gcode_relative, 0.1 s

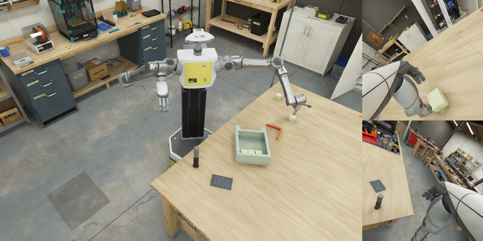R 576 -276 521, 0 0 -100, 100 0 0, 104, tips 9 -10 133, 25 112 135, 7 113 135, -11 113 131. L 279 831 111, -5 -3 -100, 87 -50 -2, 65, tips 12 -11 134, 26 -91 136, 7 -91 135, -11 -44 71. Base. Camera 1860 -277 1554, -73 6 -68, 9 100 -1

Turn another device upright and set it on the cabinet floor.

T2 G91 G1 X0.5 Y-1.1 Z0.1 A0.0 B0.0 C0.0 S64.4
